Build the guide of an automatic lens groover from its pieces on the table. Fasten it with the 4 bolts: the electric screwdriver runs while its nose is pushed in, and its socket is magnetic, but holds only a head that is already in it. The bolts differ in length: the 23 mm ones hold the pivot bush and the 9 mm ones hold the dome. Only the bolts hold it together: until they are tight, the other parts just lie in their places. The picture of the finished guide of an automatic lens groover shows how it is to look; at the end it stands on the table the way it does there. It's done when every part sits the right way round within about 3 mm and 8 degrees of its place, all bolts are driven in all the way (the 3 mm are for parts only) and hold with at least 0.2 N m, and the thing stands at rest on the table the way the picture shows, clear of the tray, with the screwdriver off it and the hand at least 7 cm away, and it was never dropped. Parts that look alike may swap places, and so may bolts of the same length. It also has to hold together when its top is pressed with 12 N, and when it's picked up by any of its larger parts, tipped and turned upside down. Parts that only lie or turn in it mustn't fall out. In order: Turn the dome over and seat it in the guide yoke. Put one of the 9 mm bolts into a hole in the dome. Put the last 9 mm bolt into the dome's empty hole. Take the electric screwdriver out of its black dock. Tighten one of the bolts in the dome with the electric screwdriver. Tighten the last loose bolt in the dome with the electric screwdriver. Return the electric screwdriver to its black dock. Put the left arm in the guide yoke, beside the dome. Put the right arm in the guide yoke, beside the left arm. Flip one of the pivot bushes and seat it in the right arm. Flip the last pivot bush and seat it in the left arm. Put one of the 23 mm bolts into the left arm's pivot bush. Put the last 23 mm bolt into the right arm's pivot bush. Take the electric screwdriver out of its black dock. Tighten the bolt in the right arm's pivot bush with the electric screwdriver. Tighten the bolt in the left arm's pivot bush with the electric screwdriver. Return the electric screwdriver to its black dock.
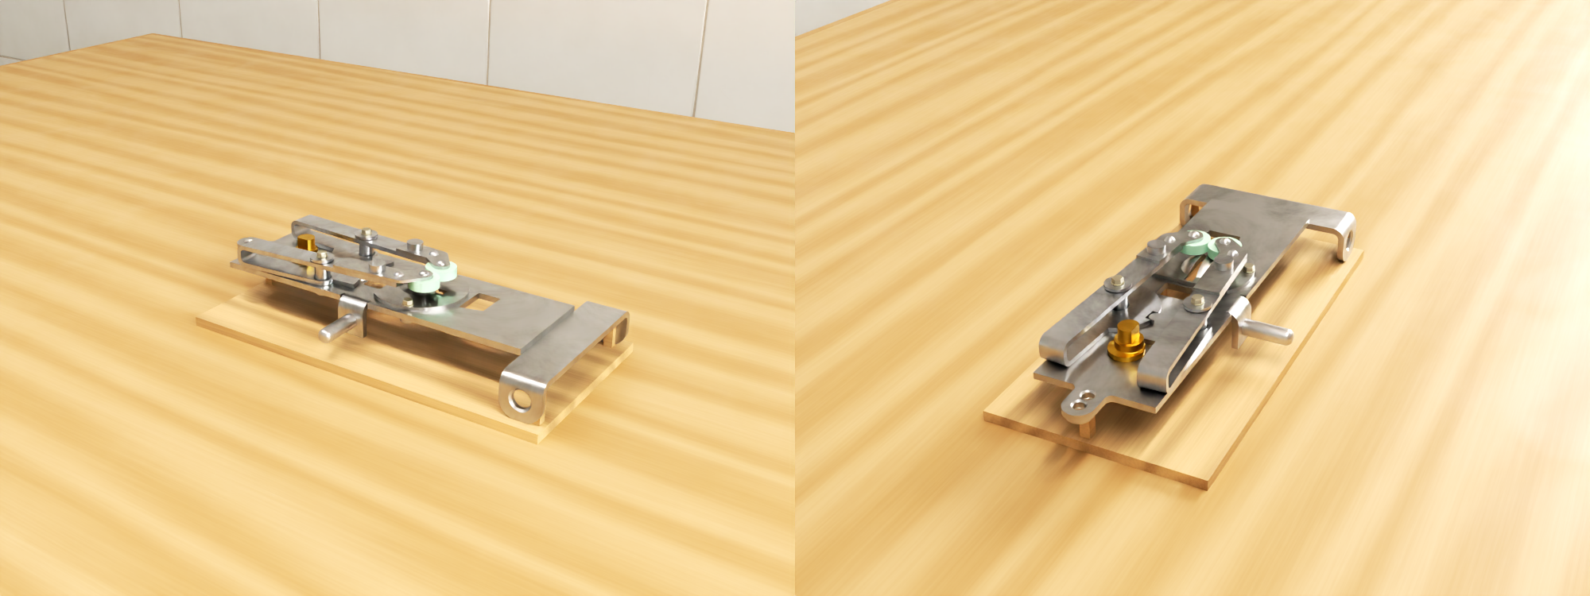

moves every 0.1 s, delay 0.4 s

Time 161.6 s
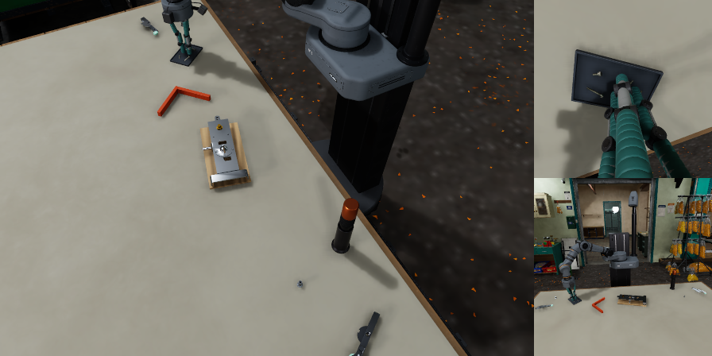C555 R421754581504600494443507582015e461643569

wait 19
R500500500500500500485
hold
hold
hold
hold
hold
hold
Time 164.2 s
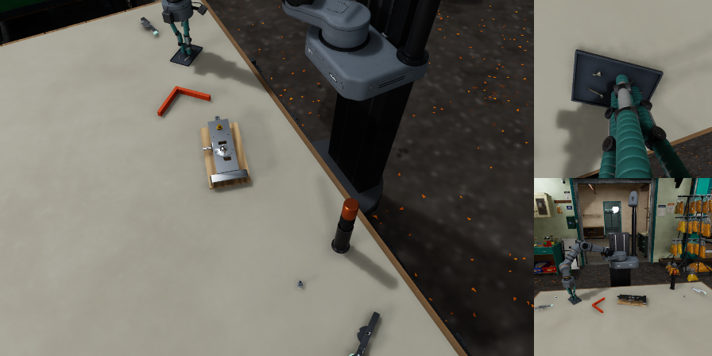C555 R421754581504600494443507582010e461643569

hold
hold
hold
hold
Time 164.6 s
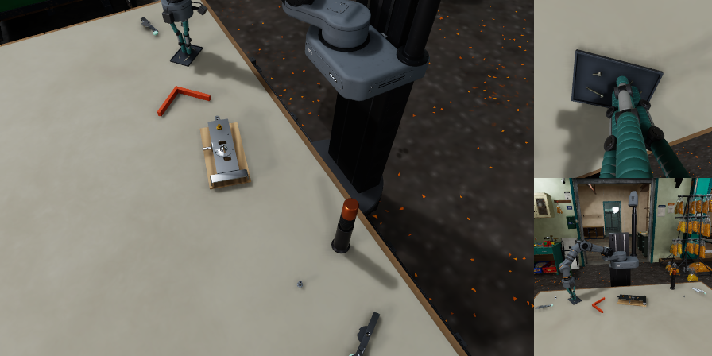C555 R421754581504600494443507582009e461643569

hold
hold
hold
hold
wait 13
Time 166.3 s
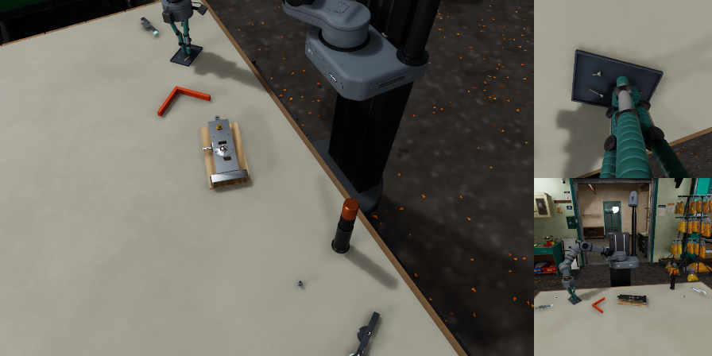C555 R421754581504600494443507582009e461643569

hold
hold
hold
hold
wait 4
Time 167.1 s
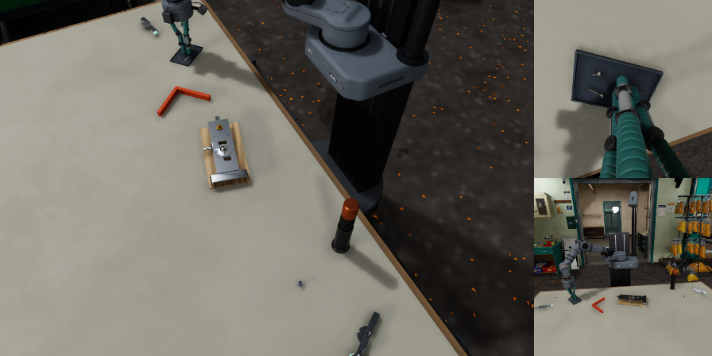C555 R421754581504600494443507582009e461643569

hold
hold
hold
hold
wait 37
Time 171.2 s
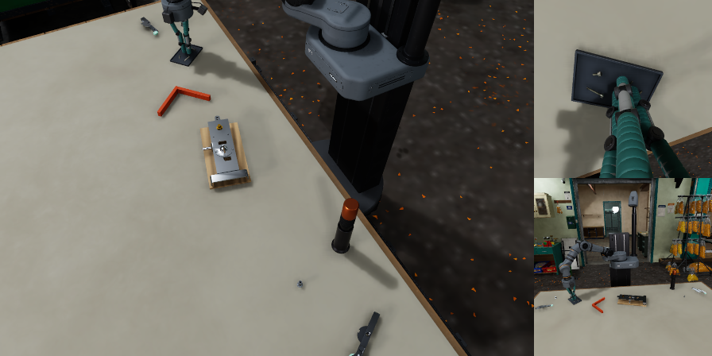C555 R421754581504600494443507582009e461643569

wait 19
R500498500
R500495500
R501489498500499500500
R502481495501497501500
R504478489503492501500
R508481479504486502500
R510487470506481503500
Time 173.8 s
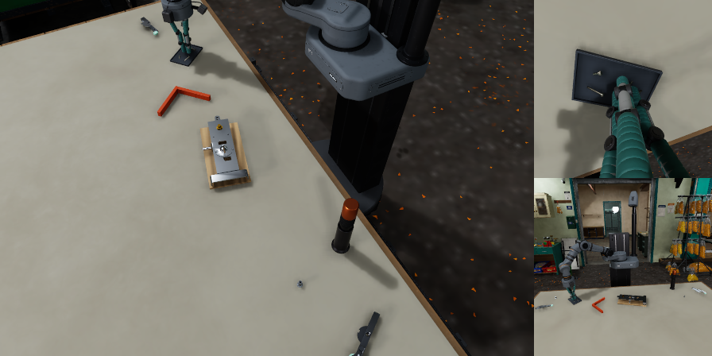C555 R421753581504600494443507582009e461642568

R513494466508477503500
R514498463509476502500
R514499463509476501500
R514499463509475500500
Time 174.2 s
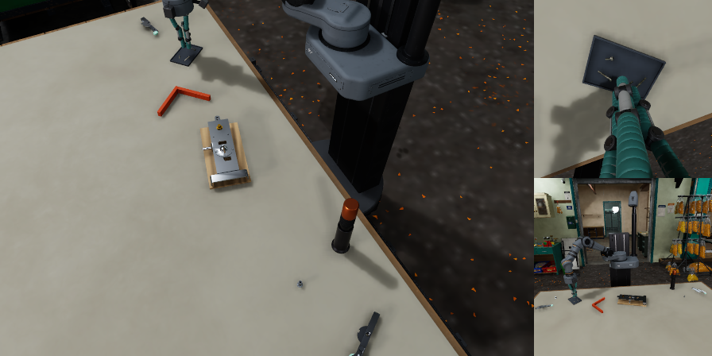C555 R423745576501600498433503574009e465633563

R512499462510475500500
R509499461510476499500
R505498460511476498500
R502498460512476498500
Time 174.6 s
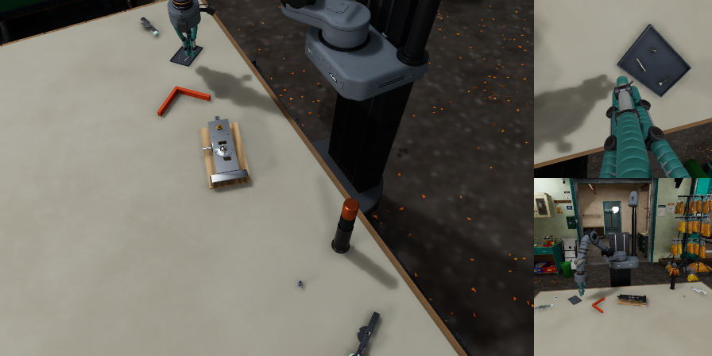C555 R428744563496600509414492550009e468623548

R501498459512476498500
R501497459512477497500
R500497458512477496500
R501497458513477495500
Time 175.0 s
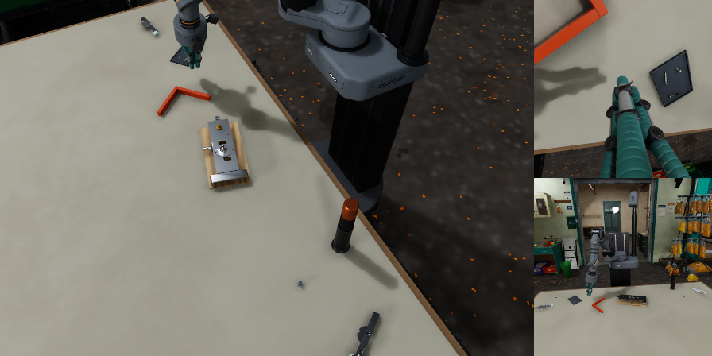C555 R433743546490597521402487513009e470620531

R504496459513478494500
R510492461513478494500
R517489464514478493500
R522488466514479492500
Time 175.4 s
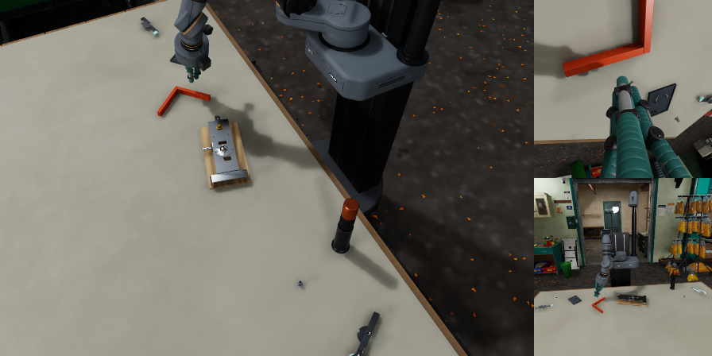C555 R434742528484593534403492475009e471621511

R525487466515480492500
R526488466515480491500
R526489465515480490500
R525491466516481490500
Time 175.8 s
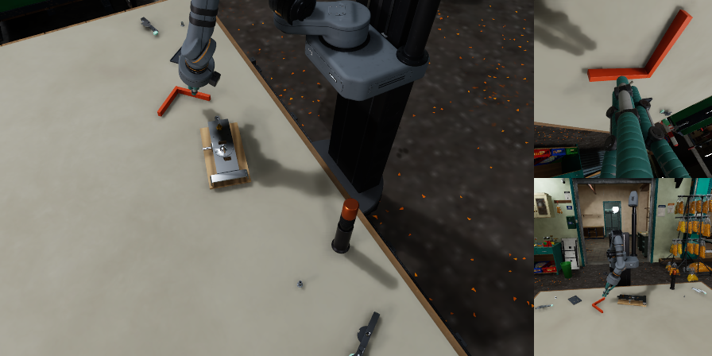C555 R437739510478587545418509444009e475622491

R523495466516482489500
R521498466516483488500
R518500465516483488500
R516500465516483488500
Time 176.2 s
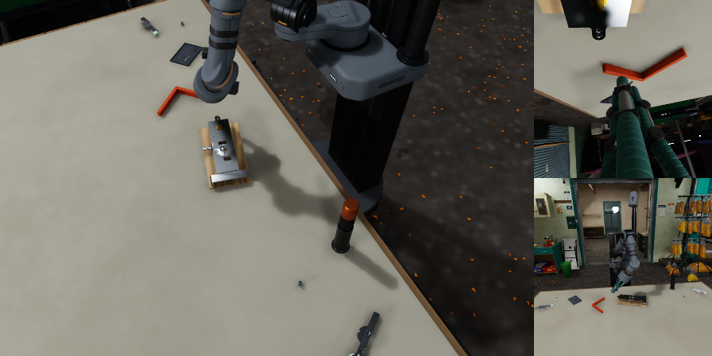C555 R449733494472577557445536424009e485623473

R515500465517484487500
R515500466517484487500
R515501466517485486500
R514504468516486487500
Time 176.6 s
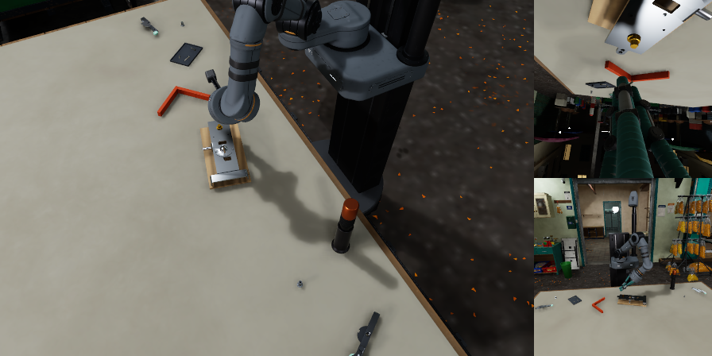C555 R458731480469569566470559425009e494629454

R511509473513489489500
R507515481509492492500
R504522491504496496500
R501522497501499499500
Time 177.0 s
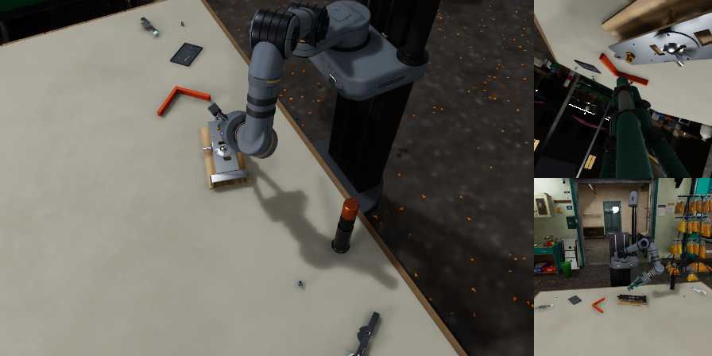C555 R466731463464556575505581442009e502639437

R500516500
R500509500
R500504500
hold
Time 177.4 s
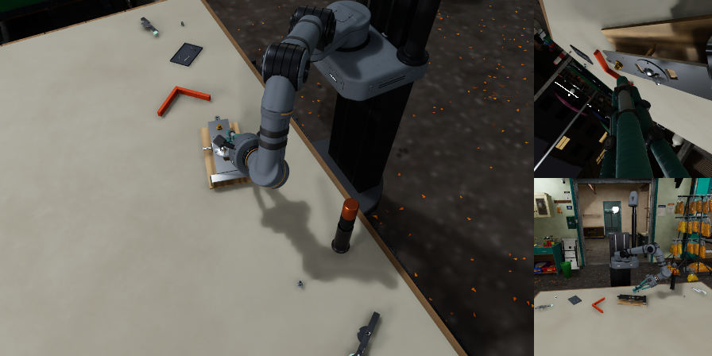C555 R470736455462549578521587456009e507652427

hold
hold
hold
hold
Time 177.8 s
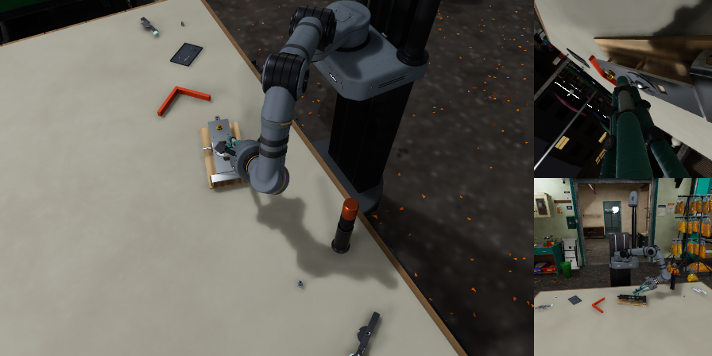C555 R470742455462549578521587456009e507656426

hold
hold
hold
hold
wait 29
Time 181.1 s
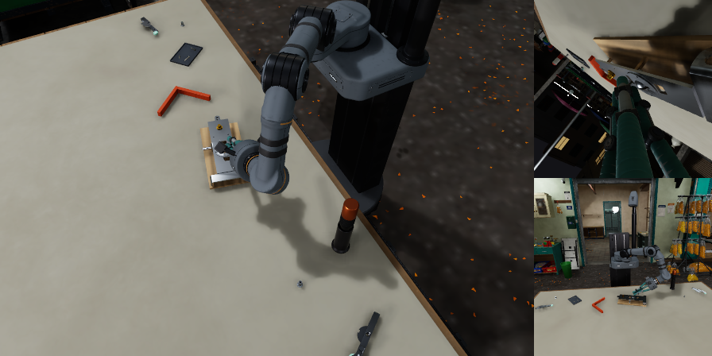C555 R470742455462549578521587456009e507656426

hold
hold
hold
hold
R500501499
R500503499500499500500
R500504499
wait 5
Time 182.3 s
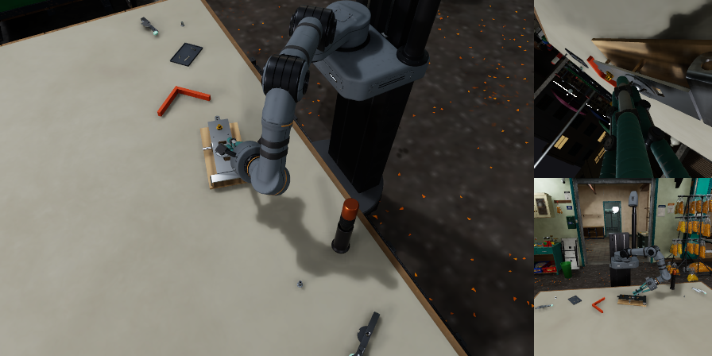C555 R470744454461549578522587456009e507657426

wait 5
R500502500
R500504500
R500504499e499507502
hold
R500501501
R500500500
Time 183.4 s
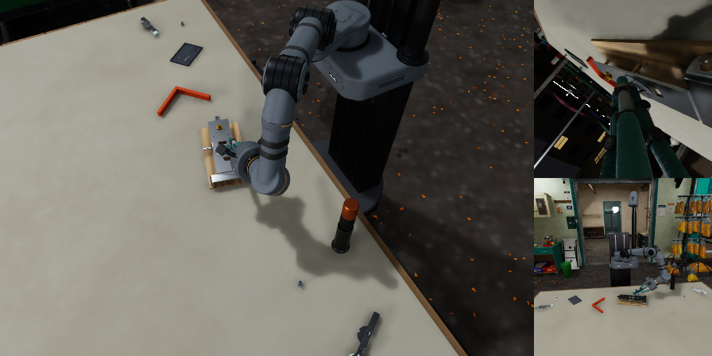C555 R470744454461549578522587456009e507657426

hold
hold
hold
hold
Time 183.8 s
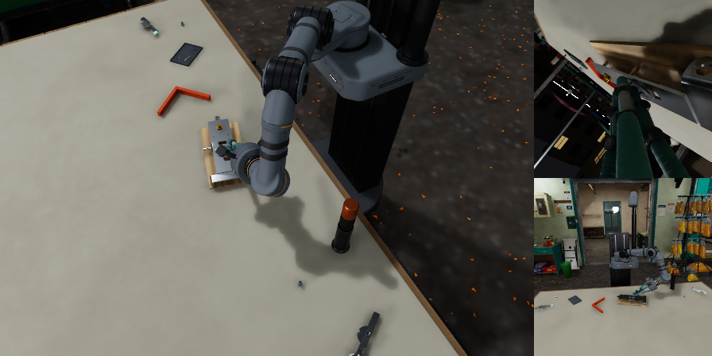C555 R470745454461549578522587456009e507658426

hold
R500500500501500501500
R500500500503500501500
R500501499506500502500
R500501499507500503500
R501501499508500504500
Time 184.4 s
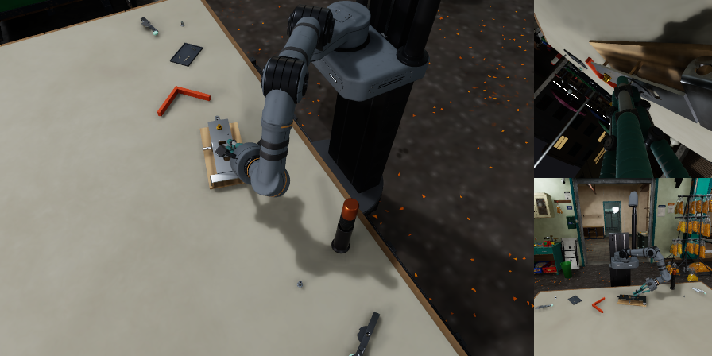C555 R470745454461549578522587456009e507658426

R501501499509500505500
R500501498510499505500
R500501498510499505500
R500501498509500504500
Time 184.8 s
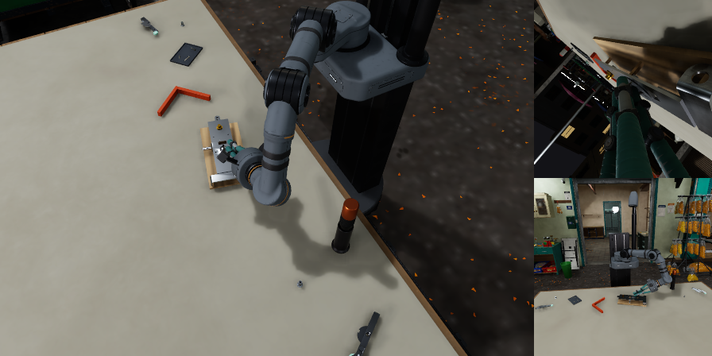C555 R470745454460541582518591464009e508664424

R500501499508500504500
R501501499506499503500
R501501500504499502500
hold
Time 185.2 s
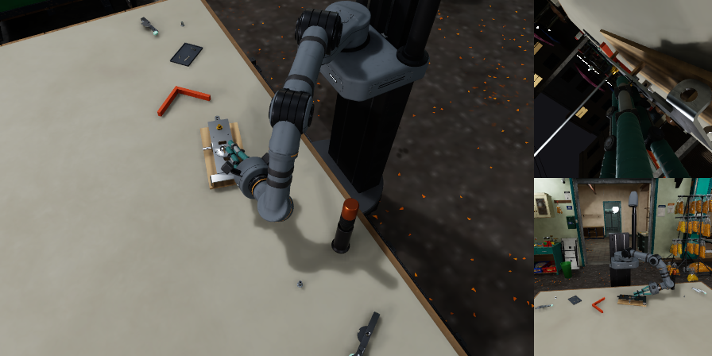C555 R470745453458525587511597478009e510677421

hold
hold
hold
hold
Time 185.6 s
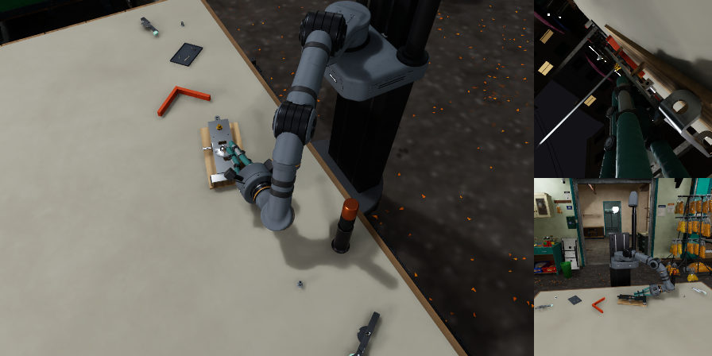C555 R470745453456516589507599486009e513686420

R500501500
R500502500
R500503500
R500500500
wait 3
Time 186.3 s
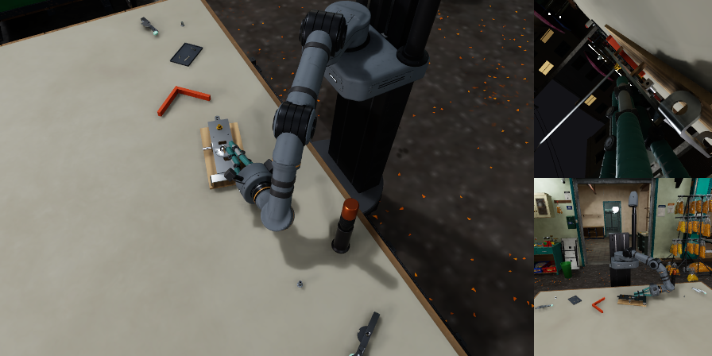C555 R470746453457516589507599486009e513686420

hold
hold
hold
hold
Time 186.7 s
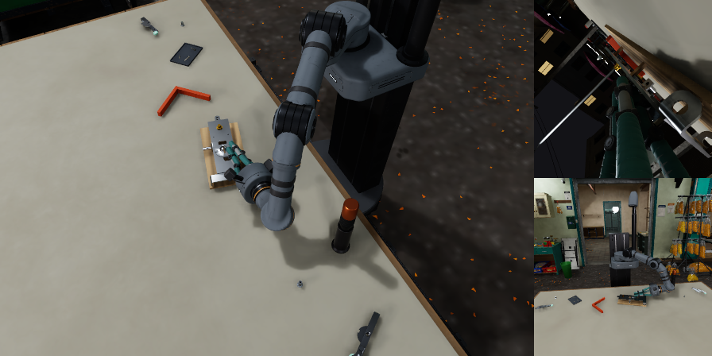C555 R471745453457516589508599486009e513686420

hold
hold
R500500500500500500514
R500500500500500500506
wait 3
R500499498
R502497496500500500506
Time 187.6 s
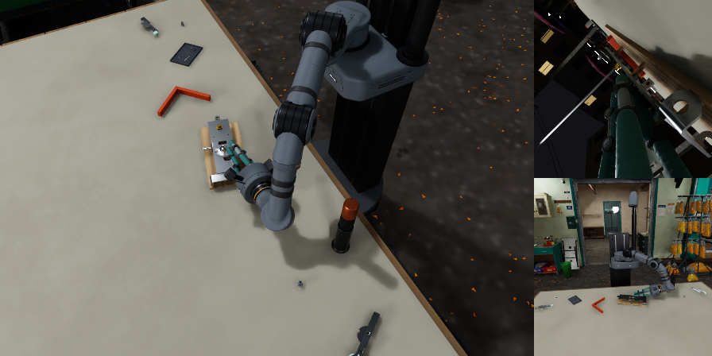C555 R471745453457516589508599486014e513686420

R505495491
R507493486500500500511
R507492486
R505493489
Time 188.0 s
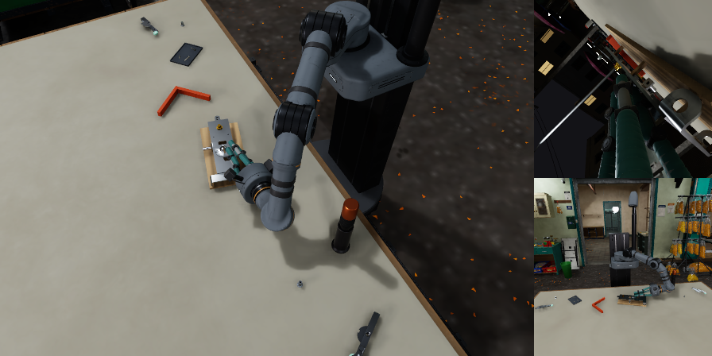C555 R471745452457516589508599486015e513686420

R502496494
R501499499
hold
hold
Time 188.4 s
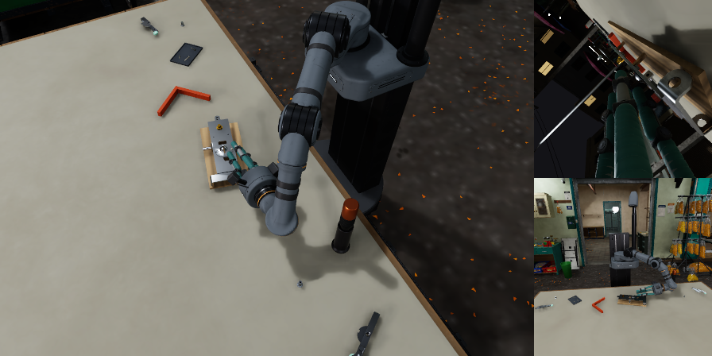C555 R473742447457517589508599485026e516685419

hold
hold
hold
hold
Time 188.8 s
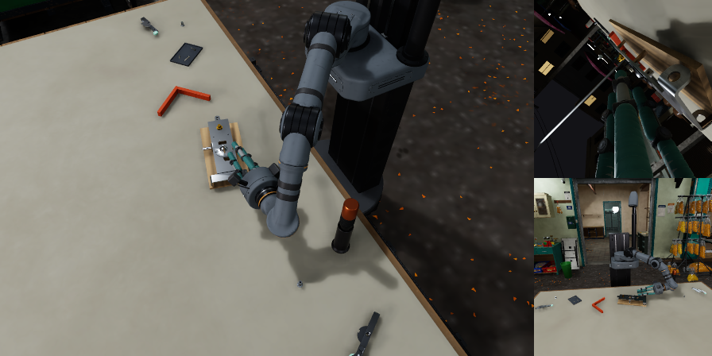C555 R474741446457516589508599485026e517686418

hold
hold
hold
hold
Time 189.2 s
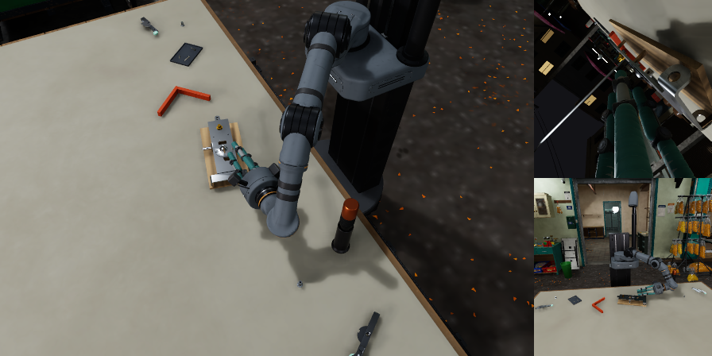C555 R474741446457516589508599486026e517686418

hold
hold
hold
hold
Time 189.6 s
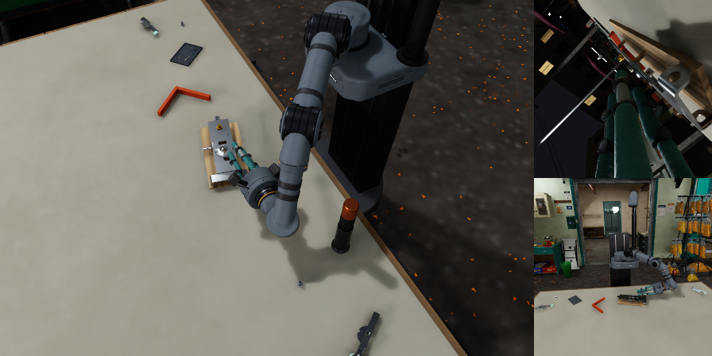C555 R474741446457516589508599486026e517686418

hold
hold
hold
hold
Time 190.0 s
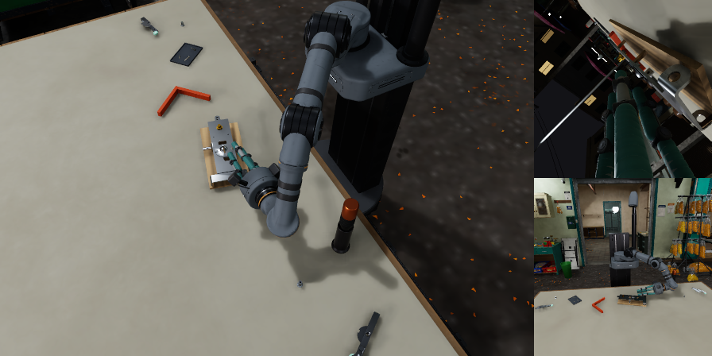C555 R474741446457516589508599486026e517686418

hold
hold
hold
hold
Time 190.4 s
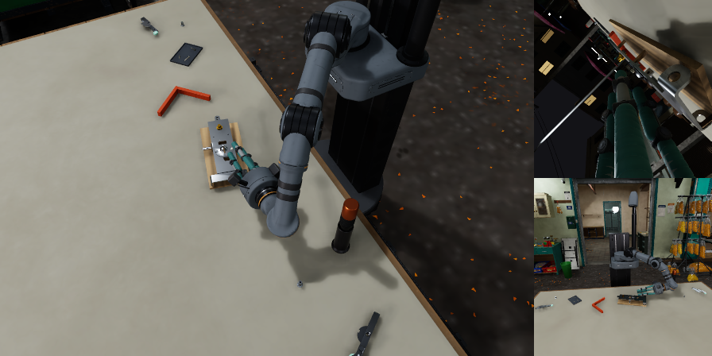C555 R474741446457516589508599486026e517686418

hold
hold
hold
hold
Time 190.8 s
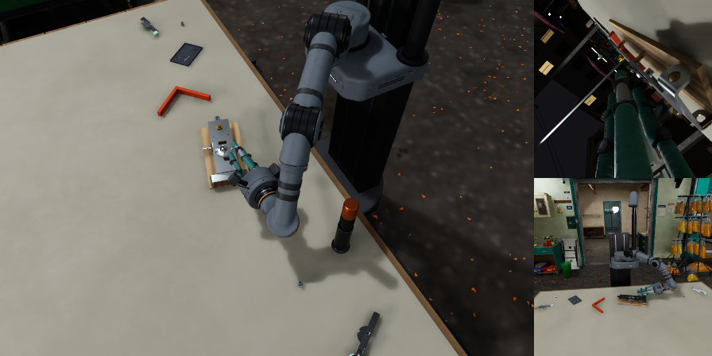C555 R474741446457516589508599486026e517686418

hold
hold
hold
hold
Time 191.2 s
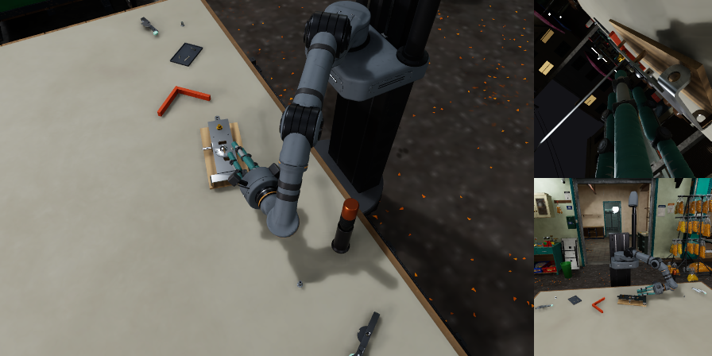C555 R474741446457516589508599486026e517686418

hold
hold
hold
hold
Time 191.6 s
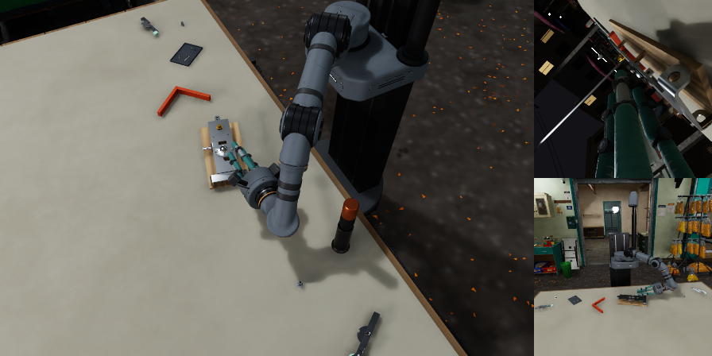C555 R474741446457516589508599486026e517686418

hold
hold
hold
hold
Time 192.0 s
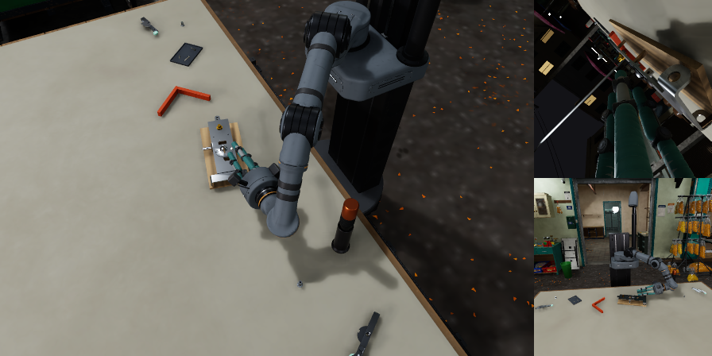C555 R474741446457516589508599486026e517686418

hold
hold
hold
hold
